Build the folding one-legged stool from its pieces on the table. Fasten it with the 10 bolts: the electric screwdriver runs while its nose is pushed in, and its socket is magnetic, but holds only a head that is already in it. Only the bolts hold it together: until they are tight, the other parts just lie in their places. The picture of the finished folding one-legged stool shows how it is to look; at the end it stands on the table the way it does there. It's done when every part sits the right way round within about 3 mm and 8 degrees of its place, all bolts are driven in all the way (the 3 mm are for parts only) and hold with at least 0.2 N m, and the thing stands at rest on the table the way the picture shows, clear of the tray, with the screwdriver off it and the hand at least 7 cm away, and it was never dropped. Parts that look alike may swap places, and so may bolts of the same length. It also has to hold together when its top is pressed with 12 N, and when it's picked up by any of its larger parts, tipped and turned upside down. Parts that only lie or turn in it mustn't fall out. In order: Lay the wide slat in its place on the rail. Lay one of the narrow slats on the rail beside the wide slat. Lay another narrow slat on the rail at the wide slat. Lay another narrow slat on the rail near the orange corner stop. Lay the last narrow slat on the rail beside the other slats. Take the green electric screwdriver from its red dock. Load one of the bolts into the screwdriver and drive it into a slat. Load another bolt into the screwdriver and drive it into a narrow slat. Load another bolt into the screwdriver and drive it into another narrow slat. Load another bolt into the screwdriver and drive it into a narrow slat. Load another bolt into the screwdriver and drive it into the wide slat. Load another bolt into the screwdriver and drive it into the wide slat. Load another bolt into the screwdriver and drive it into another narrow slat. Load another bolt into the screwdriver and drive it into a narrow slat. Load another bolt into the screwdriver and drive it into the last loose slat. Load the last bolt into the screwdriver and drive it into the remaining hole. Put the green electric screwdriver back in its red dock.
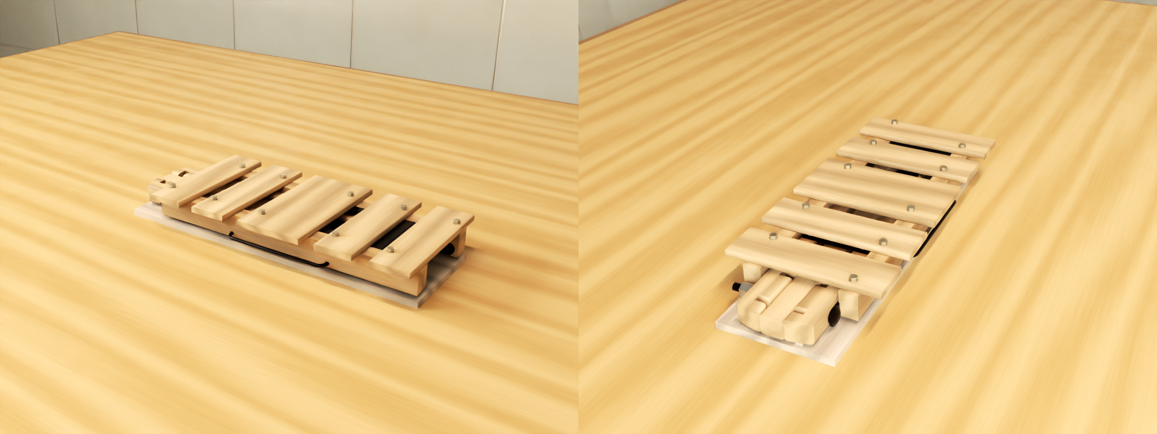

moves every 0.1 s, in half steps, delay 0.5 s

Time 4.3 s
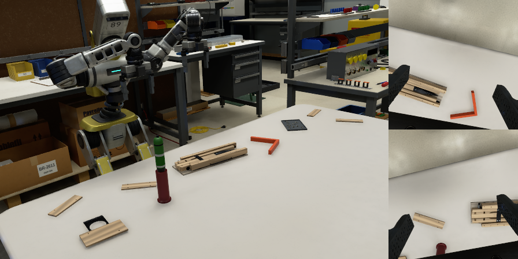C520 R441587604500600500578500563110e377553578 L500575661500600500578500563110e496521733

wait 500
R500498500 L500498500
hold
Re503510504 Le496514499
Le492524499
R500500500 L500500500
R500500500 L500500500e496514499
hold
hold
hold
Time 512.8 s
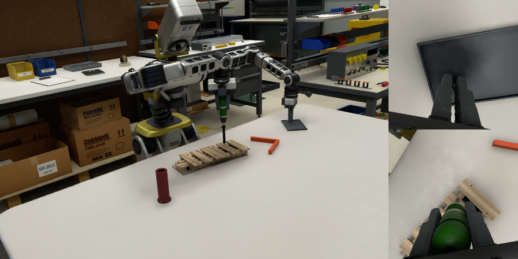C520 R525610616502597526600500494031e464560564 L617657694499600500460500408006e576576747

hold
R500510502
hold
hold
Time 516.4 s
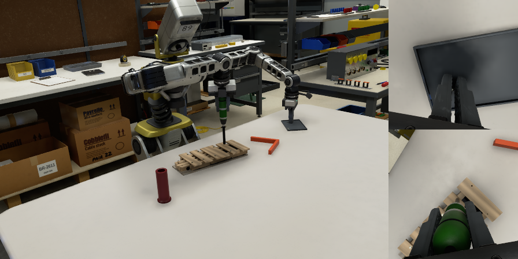C520 R525611616502597526600500495031e464561563 L617657694500600500460500408006e576576747

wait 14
L500502500500500500514
L500502500500500500510
hold
hold
R500508500 L500498498
R500500500 L498486500
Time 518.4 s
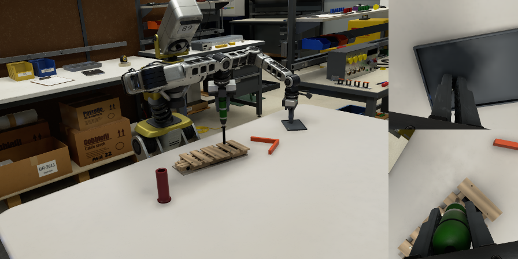C520 R525611616502597526600500494031e463561563 L617657694500600500460500408006e576576747

R500492500500498500500 L494470503500500500495
R500490500500496500500 L483458507
R498488500500492500500 L473460509
R498474500 L479486508
R498464502 L492514503
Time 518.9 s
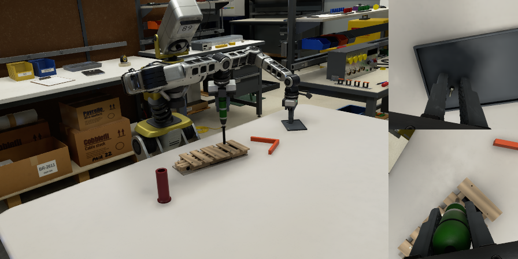C520 R525611616502597526600500494031e463561563 L617656694500600500460500408016e575576747

R500468502 L498520502
R502480500500504500500
R500498498500506500500
R500512498500506500500
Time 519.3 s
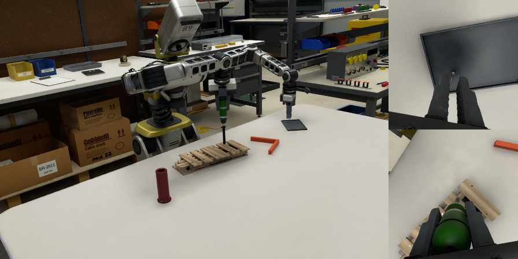C520 R525609616501597526600500498031e464560564 L613649696500600500460500408011e572572750

R498512500
R500504500
R500500500
hold
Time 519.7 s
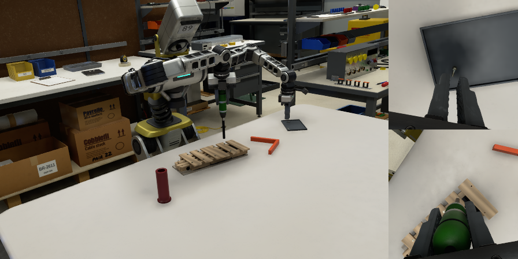C520 R525603616501597526600500497031e463558564 L613652696500600500460500408011e572572750

hold
hold
hold
hold
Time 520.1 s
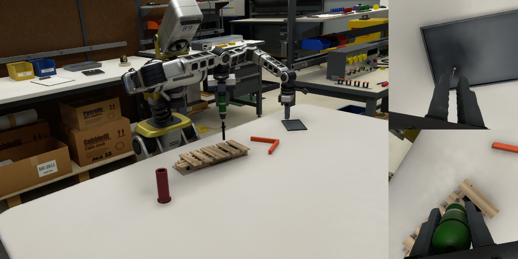C520 R525605616502597526600500495031e463559564 L613652696500600500460500408011e572572750

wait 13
L500506500
L498516500
L496522501
L498520500
L498516500
L500512500
L500508500
L500506502
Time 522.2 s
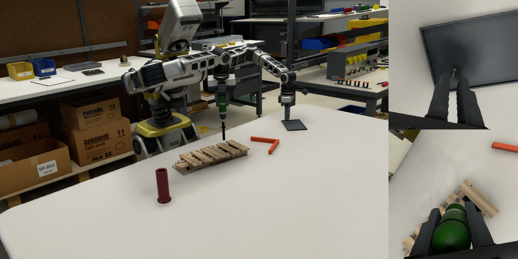C520 R525605616502597526600500495031e463559564 L612655696500600500460500408011e573572750

hold
hold
L500504502500500500489
hold
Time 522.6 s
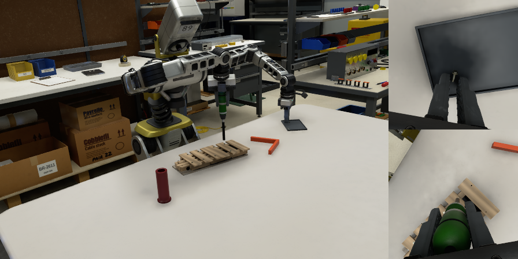C520 R525605616502597526600500495031e463559564 L612657696500600500460500408011e573573749

hold
hold
hold
hold
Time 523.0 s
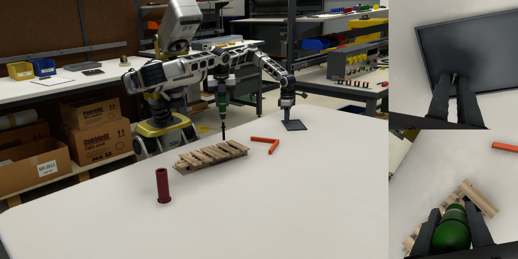C520 R525605616502597526600500495031e463559564 L612657696500600500460500408001e573573749

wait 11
R502496502 L500500500
R511486516 L498482498
R520474533e526478520 L493462497502494502500
R527460552 L487460494505482505500
R534450565 L480472487508472509500
R536444569 L477486484510468512500
R536444569 L477494486510468512500
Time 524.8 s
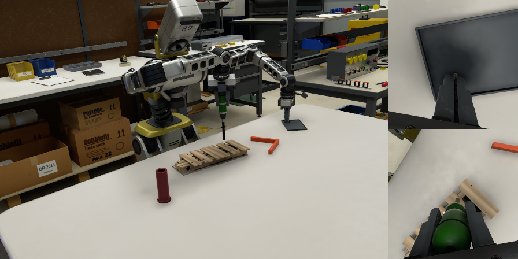C520 R527604619501597526600500495031e464558565 L612655696500600500461500408002e573573749

R534450567 L475496484510466510500
R531460564 L475496482510466510500
R524486545 L475496482510466512500
R514512522 L475496482510466512500
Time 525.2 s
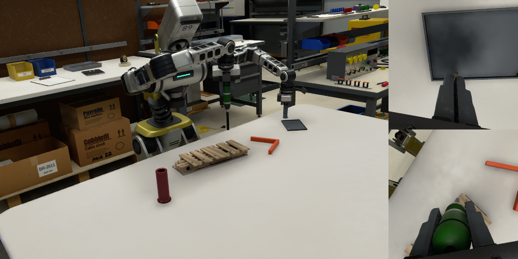C520 R533595630501597525600500495031e474551573 L608650694494600505477503403002e574573749

R505514507 L475496482510466512500
L475496484512466510500
L475496484510466510500
L475494482510466510500
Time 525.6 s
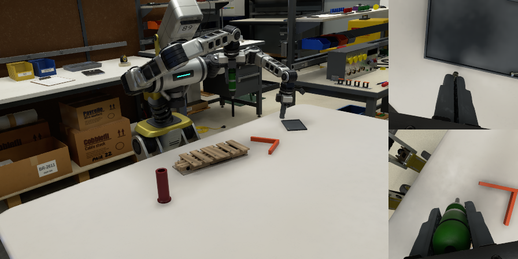C520 R540588643501597525600500495031e483547584 L602649690482598510504511401002e577577745

L475494482510466512500
L475494482510466512500
L474496480510466510500
L474496480510468510500
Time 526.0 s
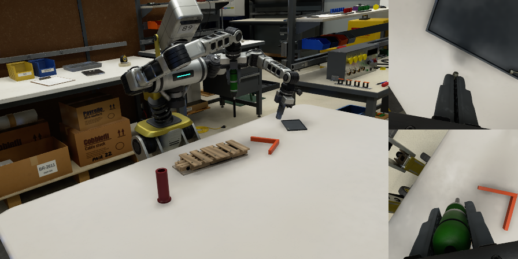C520 R540589644502597526600500495031e484548584 L598648687473596512525519405002e579580742

L474496480510468512500
L475496482510466512500
L475496482510466510500
L474496480510466510500
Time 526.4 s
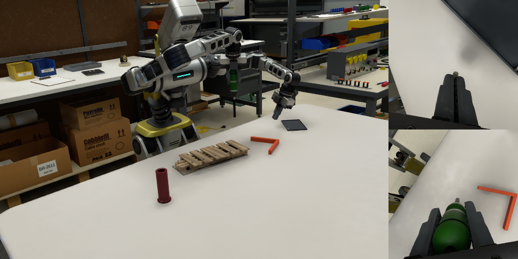C520 R540589644502597526600500495031e484548584 L592647683462592511546528416002e581582740

L474494480510466512500
L474494480510466512500
L477496482512466510500
L475496482514466510500
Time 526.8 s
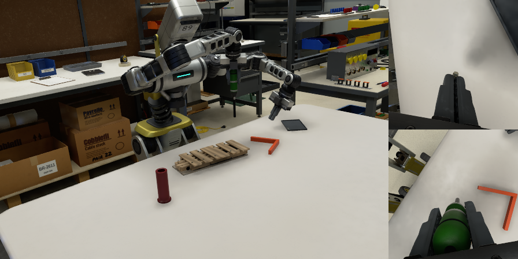C520 R540589644502597526600500495031e484548584 L587646679453588507562539432002e581584738

L474494480514468512500
L476494480516470511500
L476496480518470511500
L474496480520472511500
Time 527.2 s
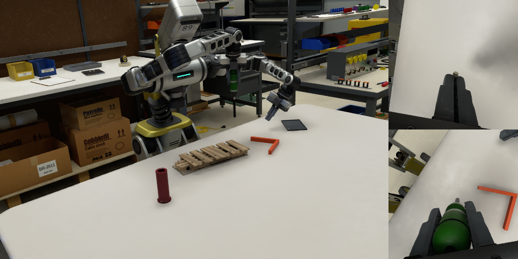C520 R540589644502597526600500495031e484548584 L581645674444583500574551456002e582584738

L475496482522474510500
L475494482524474512500
L474494480526476512500e509506480
L475494482528478511500
